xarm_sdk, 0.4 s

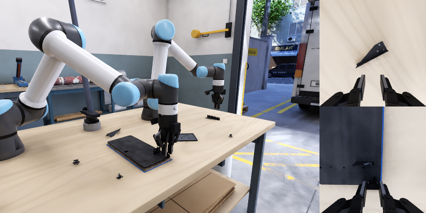R 582 73 51, 0 -1 -100, 2 100 -1, 24. L 390 762 96, 0 1 -100, -86 50 0, 30. Camera 1067 -408 379, -72 66 -22, 67 74 0
right.set_servo_cartesian([581.7, 73.5, 50.7, -179.5, 0.2, 178.9])
right.set_gripper_position(237)
left.set_servo_cartesian([389.8, 762.5, 96.5, 180.0, 0.3, -120.1])
left.set_gripper_position(300)

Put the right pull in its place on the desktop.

right.set_servo_cartesian([581.4, 74.9, 49.7, -179.4, 0.1, 178.9])
right.set_gripper_position(338)
left.set_servo_cartesian([389.8, 762.6, 96.4, 180.0, 0.3, -120.1])
